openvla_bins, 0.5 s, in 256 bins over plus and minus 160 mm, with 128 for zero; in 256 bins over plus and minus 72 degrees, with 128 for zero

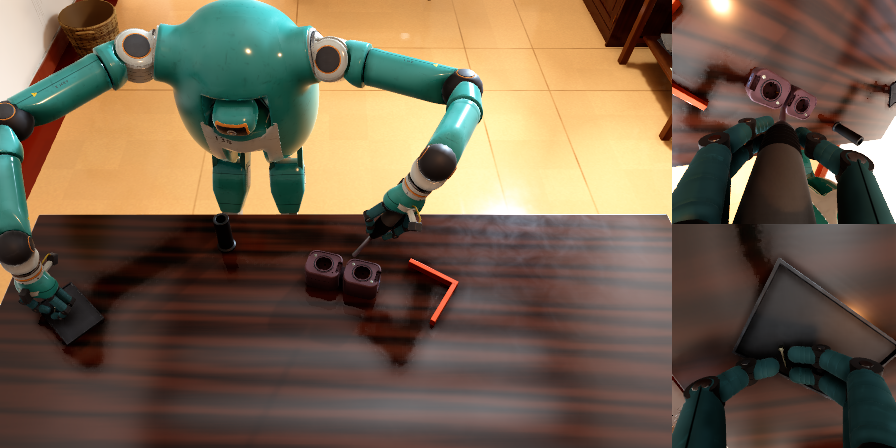R -666 210 1332, -2 69 73, 99 13 -9, 8, tips 0 -13 129, 12 12 131, -12 12 131. L 95 12 1258, -43 56 71, -89 -13 -44, 24, tips 0 20 145, 12 -19 147, -12 -23 147. Base. Camera 1935, 1 -64 -77

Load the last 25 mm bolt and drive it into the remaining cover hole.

128 130 130 128 128 128 16 128 128 128 128 128 128 128 128 128 128 128 128 128 128 128 16 128 128 128 128 128 128 128 128 128 128 128 128
